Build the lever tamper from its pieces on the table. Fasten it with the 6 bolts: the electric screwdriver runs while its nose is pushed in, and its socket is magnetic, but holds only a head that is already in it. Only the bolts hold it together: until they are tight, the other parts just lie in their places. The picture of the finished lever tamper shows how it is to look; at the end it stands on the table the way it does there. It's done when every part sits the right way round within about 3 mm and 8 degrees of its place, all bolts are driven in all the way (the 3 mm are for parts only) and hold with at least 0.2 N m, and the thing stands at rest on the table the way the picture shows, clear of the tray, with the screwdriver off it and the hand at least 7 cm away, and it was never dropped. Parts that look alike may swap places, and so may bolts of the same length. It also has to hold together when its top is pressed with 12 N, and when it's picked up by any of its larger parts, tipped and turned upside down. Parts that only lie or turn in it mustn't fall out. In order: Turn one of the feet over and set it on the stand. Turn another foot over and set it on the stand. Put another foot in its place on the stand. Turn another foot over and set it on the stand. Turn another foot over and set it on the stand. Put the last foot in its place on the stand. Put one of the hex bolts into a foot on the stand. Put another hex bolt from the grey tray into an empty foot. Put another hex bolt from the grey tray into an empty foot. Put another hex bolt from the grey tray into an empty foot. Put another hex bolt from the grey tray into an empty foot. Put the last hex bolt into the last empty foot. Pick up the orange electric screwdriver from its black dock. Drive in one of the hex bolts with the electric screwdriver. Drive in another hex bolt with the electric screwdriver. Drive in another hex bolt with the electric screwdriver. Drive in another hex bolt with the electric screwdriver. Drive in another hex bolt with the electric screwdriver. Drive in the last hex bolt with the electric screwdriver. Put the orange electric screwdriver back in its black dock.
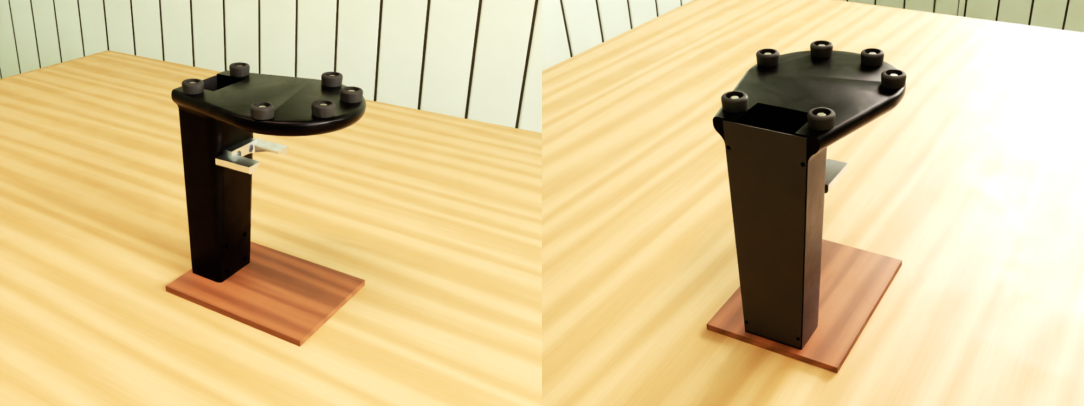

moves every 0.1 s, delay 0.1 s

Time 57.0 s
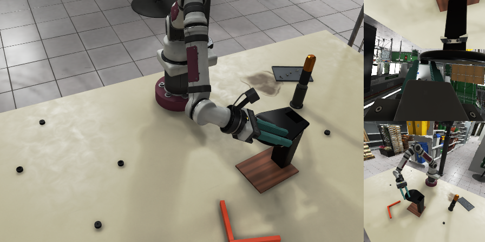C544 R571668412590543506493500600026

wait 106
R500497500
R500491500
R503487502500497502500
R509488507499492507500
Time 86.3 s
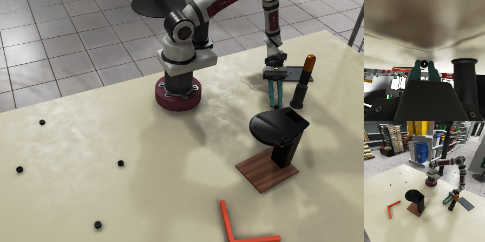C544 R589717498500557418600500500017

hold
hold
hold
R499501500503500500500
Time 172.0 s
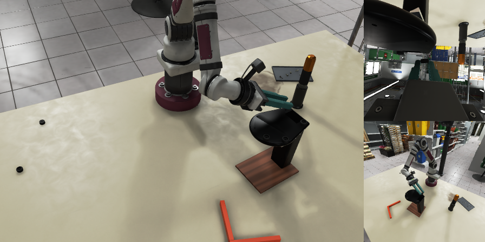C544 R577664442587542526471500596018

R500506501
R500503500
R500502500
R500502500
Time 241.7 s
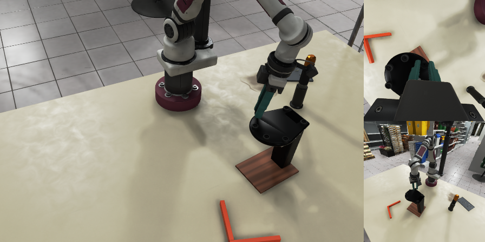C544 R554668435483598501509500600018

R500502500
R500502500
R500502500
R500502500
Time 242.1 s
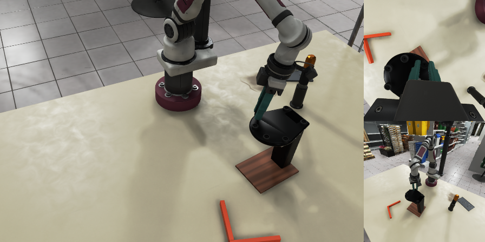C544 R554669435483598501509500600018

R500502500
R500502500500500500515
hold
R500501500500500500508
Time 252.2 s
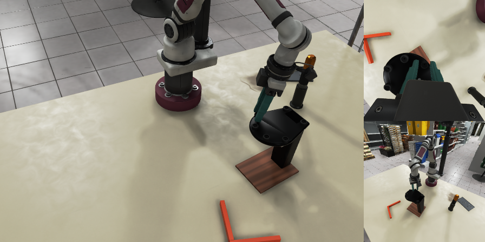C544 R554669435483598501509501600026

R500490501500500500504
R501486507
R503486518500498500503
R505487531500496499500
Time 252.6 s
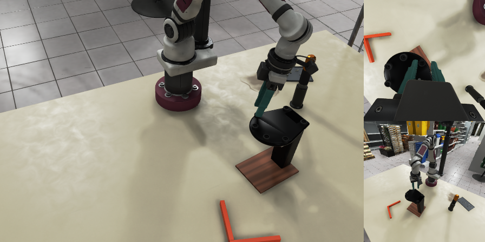C544 R555664438483599500507501600030

R507488542500496499500
R507491548501495499500
R506495550501494498505
R506500551501493498500
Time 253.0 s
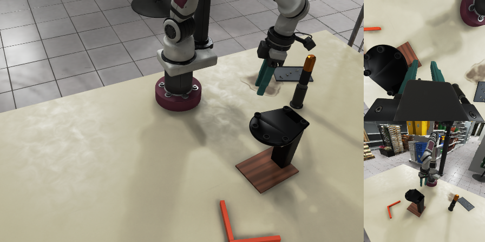C544 R557660458485599498499502600029

R507505551502493498509
R509511548502492498500
R511516546502492497500
R514522544502492497500
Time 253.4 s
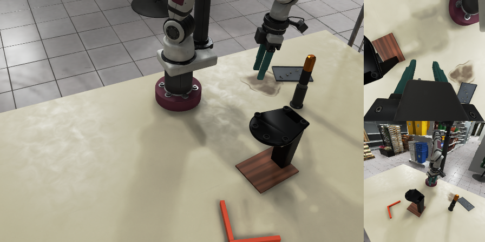C544 R561665479488599497488502599038

R517527541502492497500
R521529538502493497500
R524530536502493497505
R527529535502493497500
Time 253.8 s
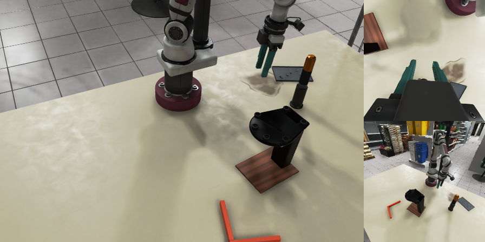C544 R569677496491600497476501597038

R529529535502493497500
R531528536502494497500
R531526535502494497497
R531524534502494496500
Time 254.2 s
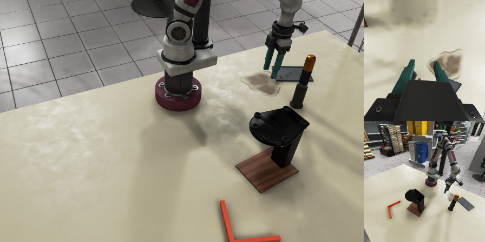C544 R581689511494600497467501594043

R531523535502495496500
R531521536502495497500
R531518538502495497500
R530515539502495497500
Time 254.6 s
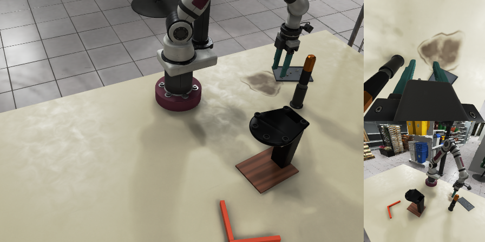C544 R594698527497600498460501591040

R530514540502496497500
R527513538502496498500
R524511534501496498500
R518508526501497498500
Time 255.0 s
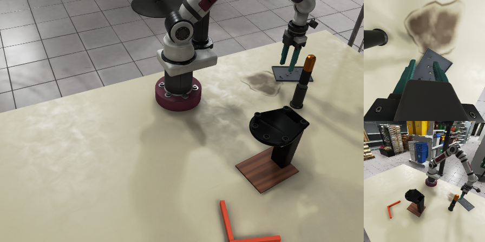C544 R605703543498600498454501589040

R513506518
R508503510
R503501504
R501500501501499499500
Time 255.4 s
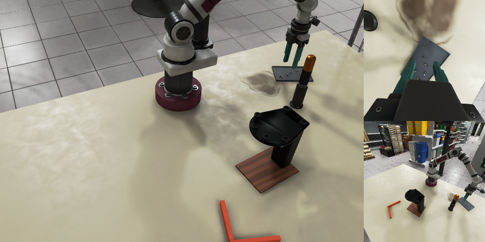C544 R608705548499600499453501588040

hold
hold
hold
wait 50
R501501501500501500492
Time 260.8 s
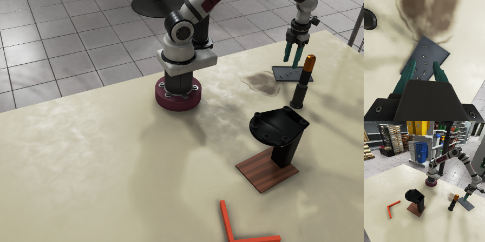C544 R609705548500600499452500588040

R503503502500503500500
R507506505500505500478
R511510508500507500500
R514512510500509500495
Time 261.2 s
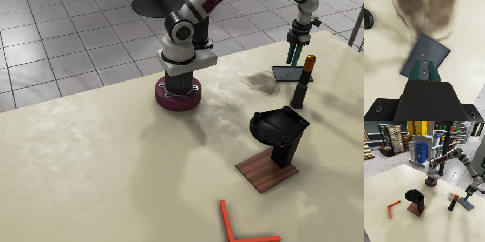C544 R611707550499600499459500591015

R516512511500510499500
R515511511500510499500
R511508509500508499500
R507505505
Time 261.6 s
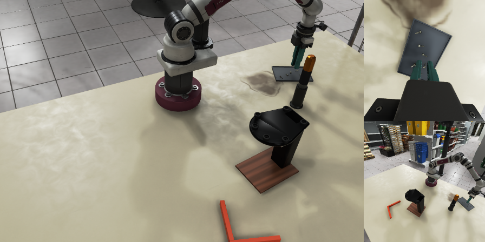C544 R617712555500600499472501596013

R503503502501502499500
hold
R501500500500500500500
hold
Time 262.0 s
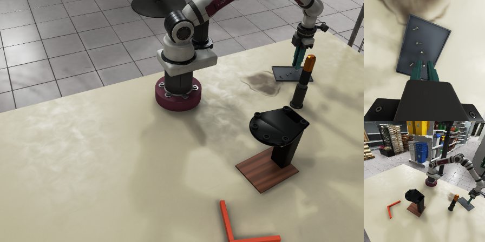C544 R618713555500600499473501596013

hold
hold
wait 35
R501501501
R506503502
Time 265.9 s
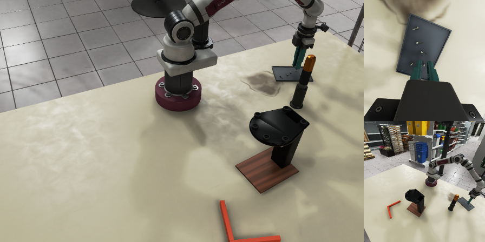C544 R618713555500600499473501596013

R510506502
R511508502
R509509503
R505508502
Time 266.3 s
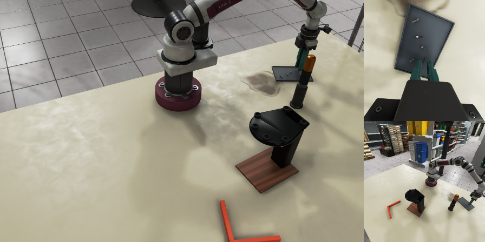C544 R623716556499600499473501596013

R502506501
R500504500
R500502500
R500501500
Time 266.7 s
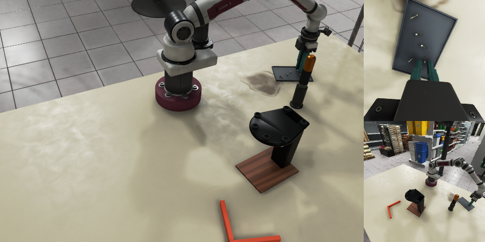C544 R623718557500600499473501596013

R500501500
R500501500
R500501500500500500493
hold
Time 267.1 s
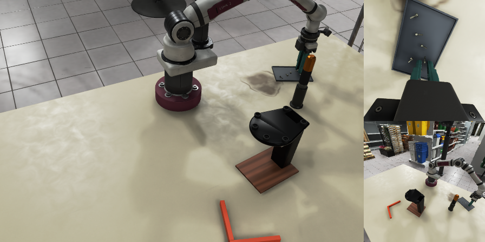C544 R623718557500600499473501596009

hold
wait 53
R500499500
R501494499
R501488497500500499500
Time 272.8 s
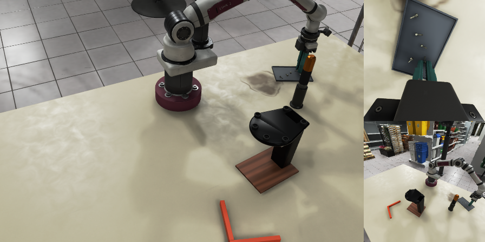C544 R623717556500600499473501596006

R503483491501500498500
R504478483501501497500
R505472474501502495500
R505467468501503493500
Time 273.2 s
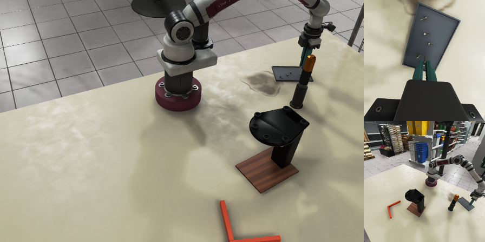C544 R624709551504600501474500597006

R505465464502503493500
R505464462502503493500
R503463461501504492500
R501464461500504492500
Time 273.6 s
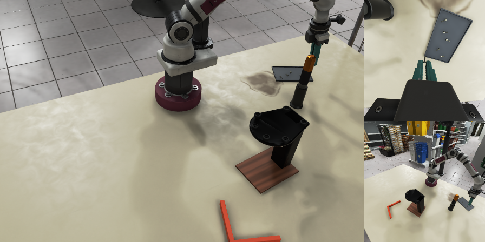C544 R627692533518598504480500598006

R500466460501503492500
R499468458501503492500
R497469457501504492500
R495469456500504492500
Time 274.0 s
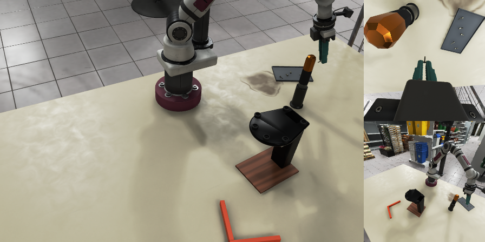C544 R627678515530595505484499599006

R492471457500504492500
R491472457500504491500
R490472457500504491500
R488473457500504491500
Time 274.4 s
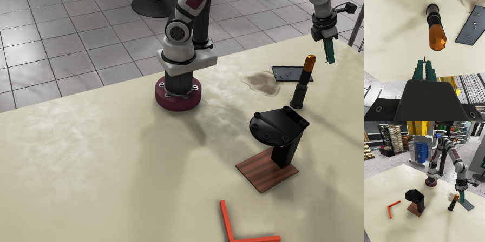C544 R623665497543590504490500599006

R485475457500504490500
R482478456500504490500
R479479455500505490500
R478481456500505489500
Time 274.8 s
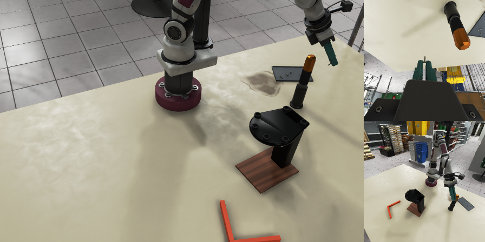C544 R616655478557582503496500600006

R475483456500505489500
R473485458499505489500
R471487458499505488500
R470489458499506488500
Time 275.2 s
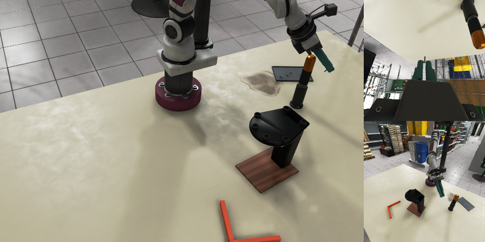C544 R604648459571571499503499600006

R468493459498506489500
R465496460498505488500
R463498462498505488500
R462501464498506488500
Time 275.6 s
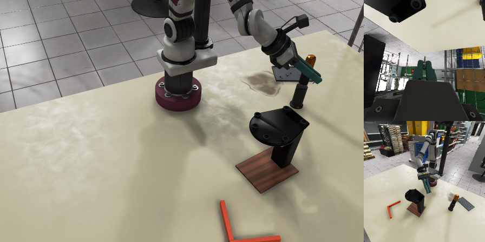C544 R589646442582557492510500600006

R461505466498506488500
R460508468497506488500
R460511472497506488500
R459513475497505488500
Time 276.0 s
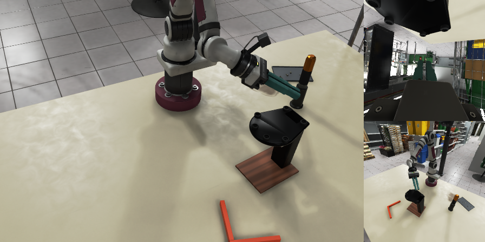C544 R572649429590540484518500598006

R458515477497505488500
R459516480497505488500
R464517485498505490500
R471517488498504492500
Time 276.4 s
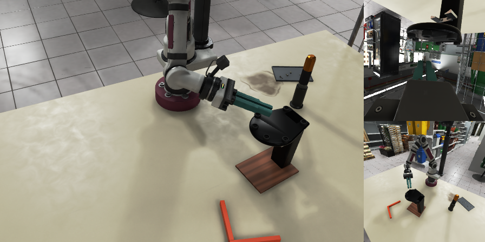C544 R555655420594523476524500597006

R480513492498503495500
R487508496499502497500
R494504498
hold
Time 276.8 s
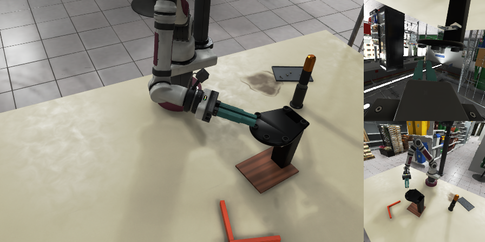C544 R549659418595517474527500596006

hold
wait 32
R502500500
R507500498
R513501495
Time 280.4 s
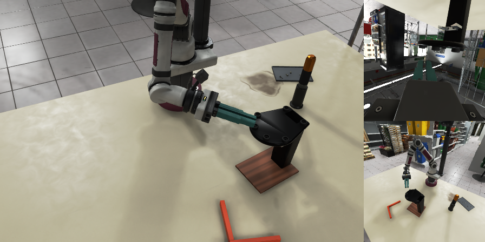C544 R550659418595518473527500596006

R520502493
R525501492
R528500491
R528501491
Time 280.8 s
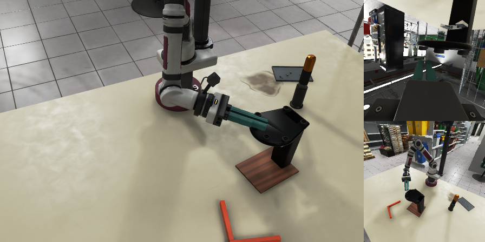C544 R558660415595518474527500596006

R526502492
R521503494
R513505496
R506506498
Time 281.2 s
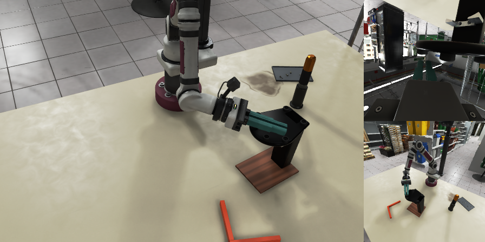C544 R570661412595518474527500596006

R501506499
R500505500
hold
R500502501
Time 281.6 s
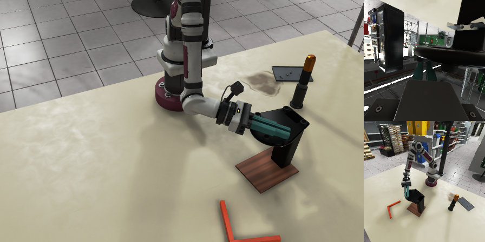C544 R570663412595518473527500596006

hold
R500501500
hold
R500501500
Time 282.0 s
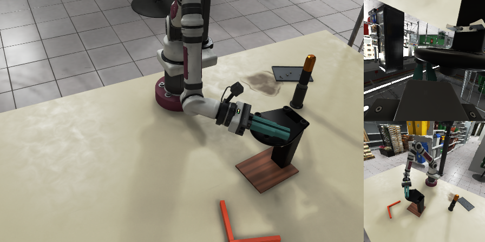C544 R570664412595518473527500596006

R500501500
R500501500
hold
hold
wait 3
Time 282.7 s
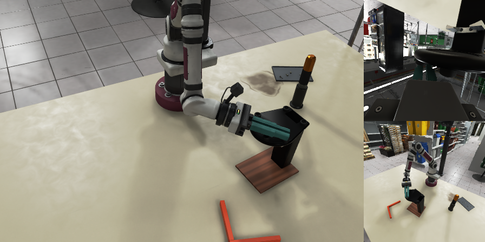C544 R570664412595518473527500596006

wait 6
R500501500
R501501500
hold
R500501500
hold
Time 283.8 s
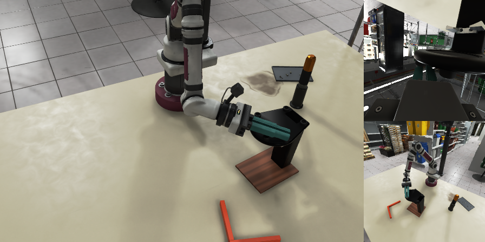C544 R571664412595518473527500596006

hold
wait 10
R500501501
hold
R500502500
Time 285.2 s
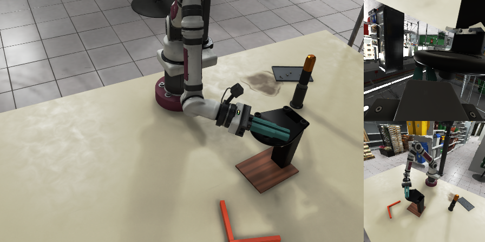C544 R570665412595518473527500596006

hold
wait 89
R500500500500500500506
hold
hold
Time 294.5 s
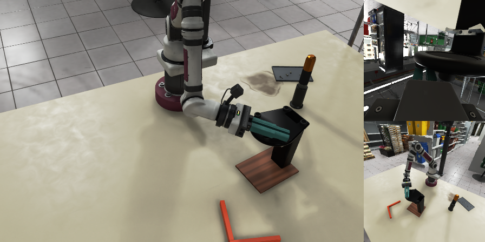C544 R570665412595518473527500596010

hold
hold
hold
hold
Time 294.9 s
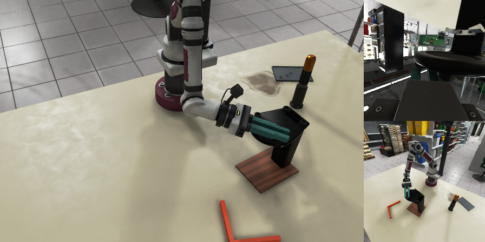C544 R570665412595518473527500596012

R500497500
R500492500
R505488503501498503500
R512487507501496506500
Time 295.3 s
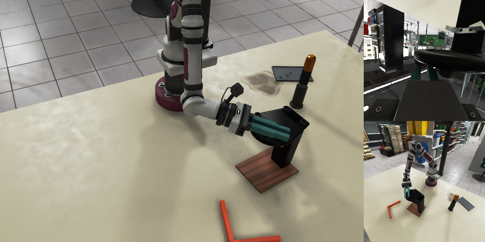C544 R571663412595518474527500596012

R520485513502492509500
R527484519503488513500
R532486524503485517500
R535489528502483519500
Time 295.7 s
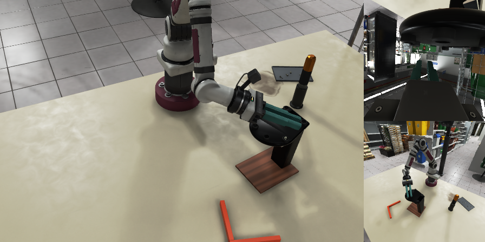C544 R580657419593535488513500599012

R537492531500481519500
R537495534499479518500
R535499537498478518500
R533504538497477518500
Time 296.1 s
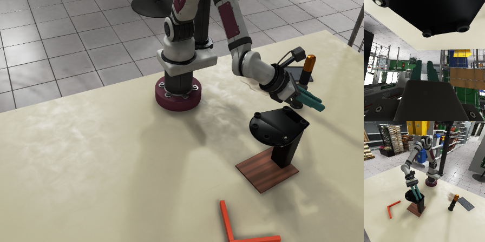C544 R596654433579560512484501599012

R530508539495477516500
R527511541494476515500
R526513542494476513500
R525516542493476512500
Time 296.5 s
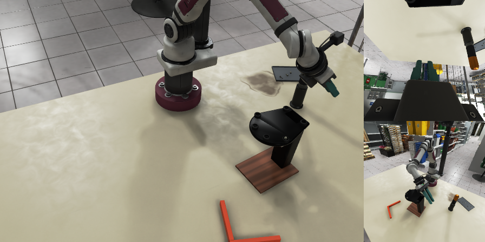C544 R609657450554579529451501587012

R523518542492476511500
R521519541492475509500
R519521541492475507500
R517522541492475506500
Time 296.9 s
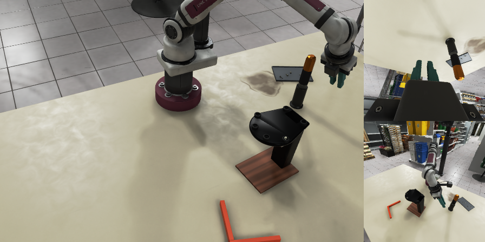C544 R618665469529589534423501564012

R514523541492475505500
R513523540491475504500
R512525540491475503500
R511526540492475502500
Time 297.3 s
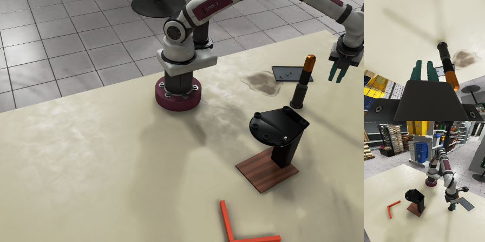C544 R623674484511595530406500535012

R511527540493474501500
R509527540493474500500
R507527541493473499500
R505526541494473498500
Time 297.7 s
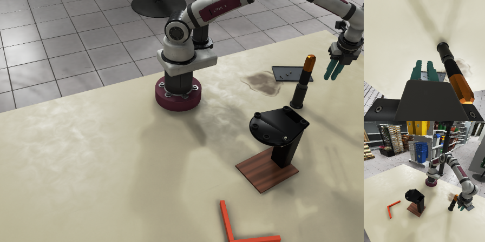C544 R628687504498598518400500491012

R504524541494473498500
R503524542495472497500
R501524542496471497500
R498524541496471497500
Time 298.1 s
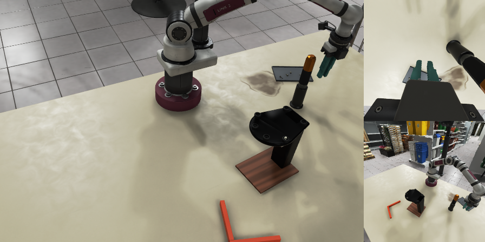C544 R629698523496600508413500451012

R497523539497472496500
R496522537498473497500
R495518532499476497500
R495514527499480498500
